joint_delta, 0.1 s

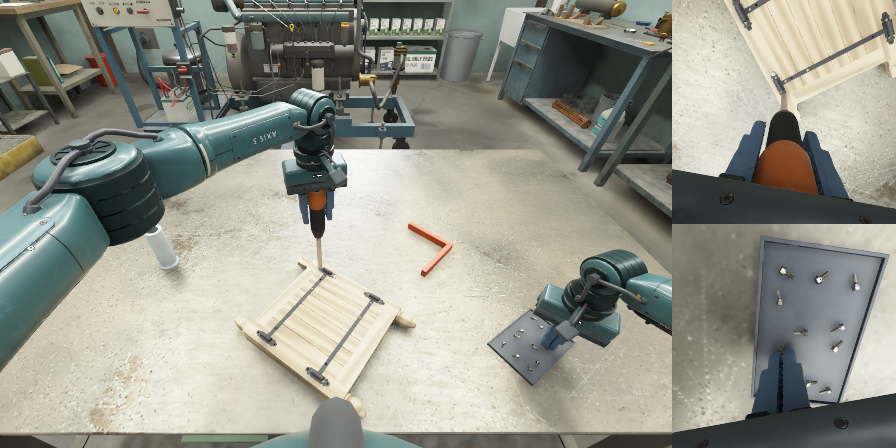R joints 29 62 -45 89 -114 78 -125, 420 -421 15, 0 0 -100, 60 80 0, 2. L joints 88 3 -90 45 -91 88 -123, 595 38 193, -1 0 -100, -26 97 0, 37. Torso joints 411. Base. Head 0 41. Camera 114 0 587, 75 0 -66, 0 -100 0

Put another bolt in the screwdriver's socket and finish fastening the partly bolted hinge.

R499500499499500499500498 L500500500500500501500490
